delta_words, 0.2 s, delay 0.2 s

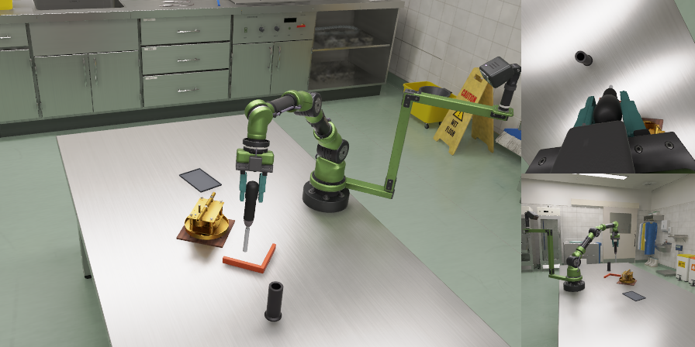R 27 771 1225, -2 96 -29, -100 -3 -3, 38. Camera 1079, 3 50 87, 100 -7 0

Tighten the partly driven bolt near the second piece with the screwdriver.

R left 51 up 4 away 72 tipaway 2 ccw 14 close 38
